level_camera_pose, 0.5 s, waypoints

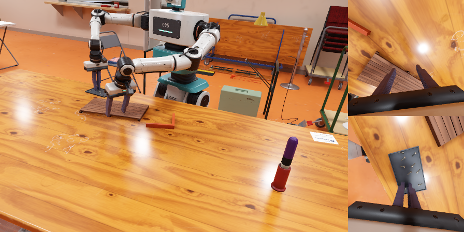R -432 554 1451, -4 100 5, -76 0 -65, 11. L -237 519 1065, -24 93 28, -76 0 -65, 71. Base. Camera 570, 3 44 90, 100 -7 0
R392639613496600505424500435011 L441630516476593528424500435071 B500500500

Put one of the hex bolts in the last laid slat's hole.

R392635612497600504424500435000
